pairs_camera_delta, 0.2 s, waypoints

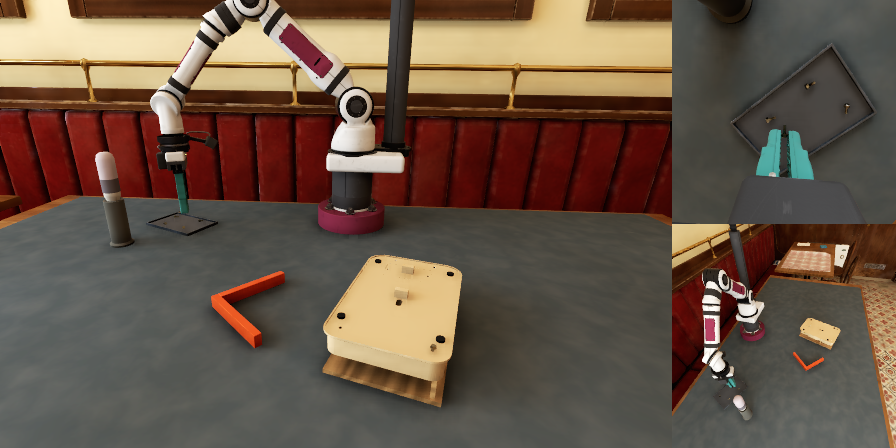R -370 -41 896, 1 94 33, -32 -31 90, 6. Camera 334, 1 -94 -35

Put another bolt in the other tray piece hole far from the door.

position x=+19 y=+5 z=-47 rotation rx=-4.1 ry=+5.3 rz=-2.7 grip=-6
